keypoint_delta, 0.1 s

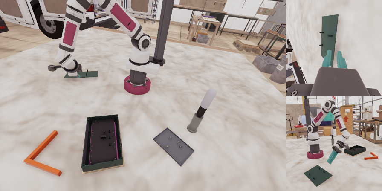R -342 422 683, -18 71 69, 19 71 -68, 14. Camera 1258, 6 62 78, 99 -10 0

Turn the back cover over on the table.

R500506500500495502499496503
